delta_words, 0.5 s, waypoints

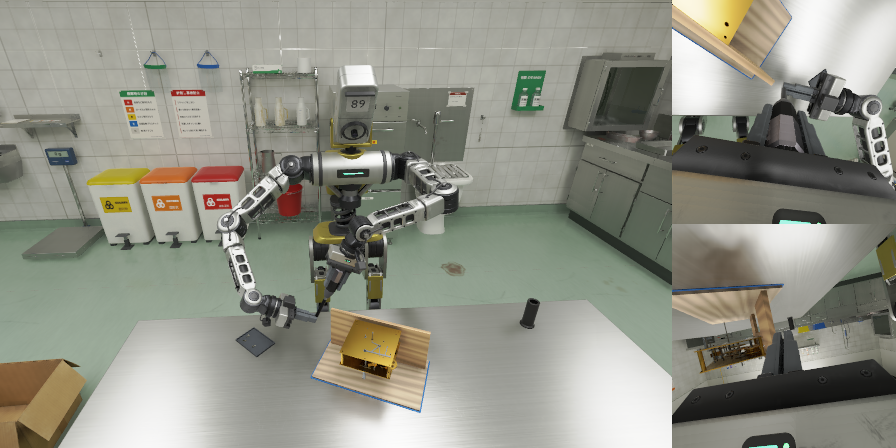R -80 794 910, 91 41 9, -10 0 100, 3. L -12 662 914, -40 91 -5, -91 -40 -10, 33. Base. Camera 1650, 0 44 90, 100 0 0

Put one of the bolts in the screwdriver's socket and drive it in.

R right 1 up 2 ccw 1 open 3 L right 1 up 2 away 1 tipright 1 close 10 B500500500
